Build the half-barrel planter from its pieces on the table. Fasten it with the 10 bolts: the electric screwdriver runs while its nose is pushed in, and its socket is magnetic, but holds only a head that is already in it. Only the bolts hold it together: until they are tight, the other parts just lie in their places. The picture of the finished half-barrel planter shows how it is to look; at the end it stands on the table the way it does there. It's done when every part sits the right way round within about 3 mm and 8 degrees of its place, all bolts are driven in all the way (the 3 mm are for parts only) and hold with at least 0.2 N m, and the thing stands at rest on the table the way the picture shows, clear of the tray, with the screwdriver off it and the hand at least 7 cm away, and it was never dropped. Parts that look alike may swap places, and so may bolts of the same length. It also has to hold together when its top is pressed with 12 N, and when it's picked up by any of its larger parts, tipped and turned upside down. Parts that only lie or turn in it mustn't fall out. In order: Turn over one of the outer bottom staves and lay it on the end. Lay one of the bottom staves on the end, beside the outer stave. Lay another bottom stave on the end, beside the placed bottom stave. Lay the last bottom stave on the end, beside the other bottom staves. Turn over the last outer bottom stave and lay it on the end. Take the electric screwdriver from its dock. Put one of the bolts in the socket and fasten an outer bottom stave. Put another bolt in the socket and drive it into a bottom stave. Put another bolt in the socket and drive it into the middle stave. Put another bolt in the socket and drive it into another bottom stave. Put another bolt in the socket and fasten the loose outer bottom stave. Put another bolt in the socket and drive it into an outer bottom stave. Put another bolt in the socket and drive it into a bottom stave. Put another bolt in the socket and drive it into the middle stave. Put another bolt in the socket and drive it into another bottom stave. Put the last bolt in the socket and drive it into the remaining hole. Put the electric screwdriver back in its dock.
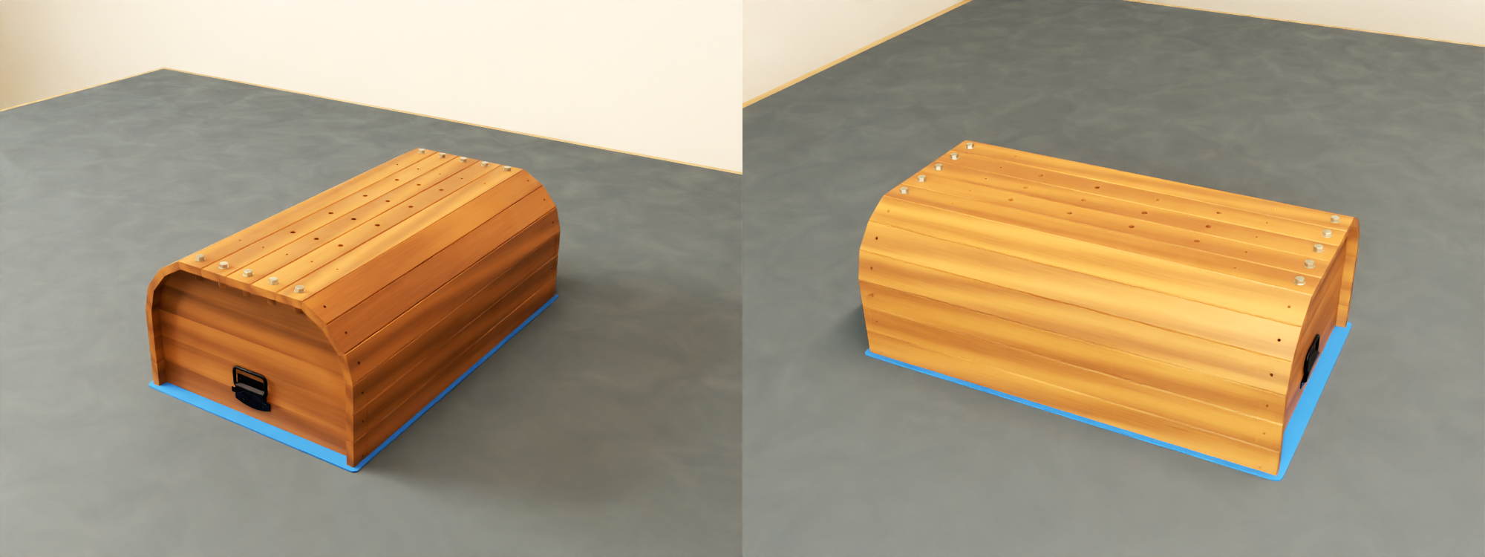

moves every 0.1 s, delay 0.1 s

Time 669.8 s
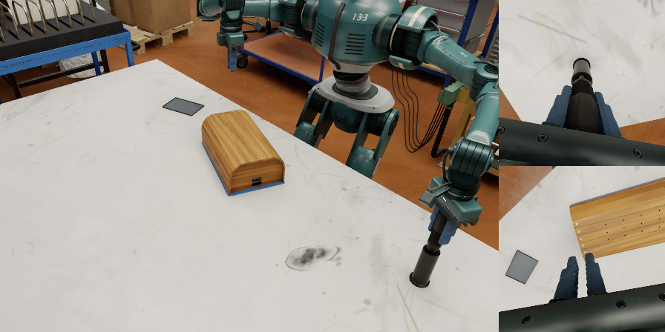C536 R487634566499600500533500406012e463604633 L608664412500600500477500597031e645601476

L501503501
hold
L500500500
hold
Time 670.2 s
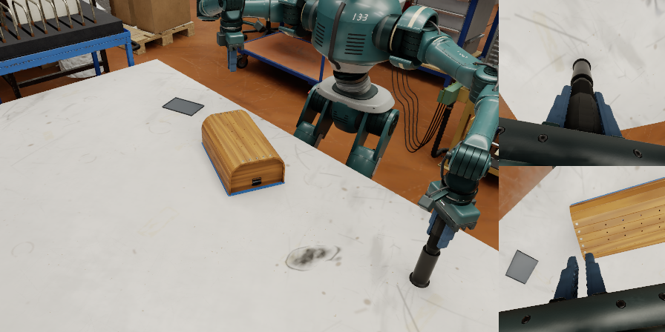C536 R487634566499600500533500406012e463604633 L608666412500600500478500597031e646602476

hold
hold
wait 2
L500500501500500500531
hold
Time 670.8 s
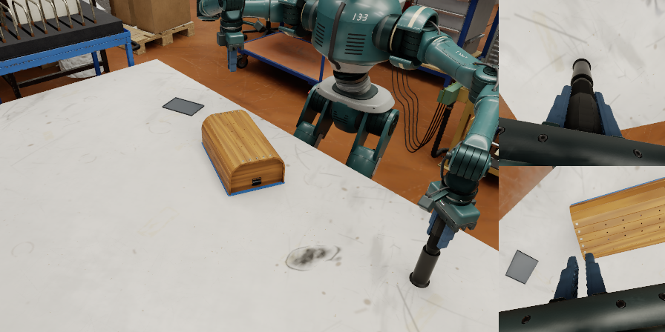C536 R487634566499600500533500406012e463604633 L608666412500600500477500597032e645602476

hold
hold
hold
hold
